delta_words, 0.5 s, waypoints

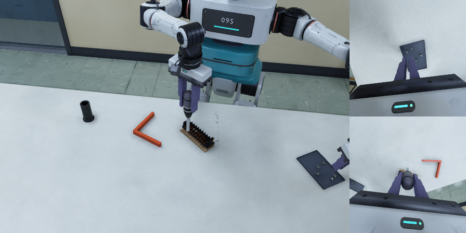R 46 714 775, 1 100 0, -77 0 64, 35. L 569 904 672, -8 97 25, -96 0 -29, 10. Base. Camera 961, 0 70 71, 100 0 0

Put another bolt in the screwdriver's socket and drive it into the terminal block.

R up 1 close 10 L left 3 down 40 away 4 cw 1 open 1
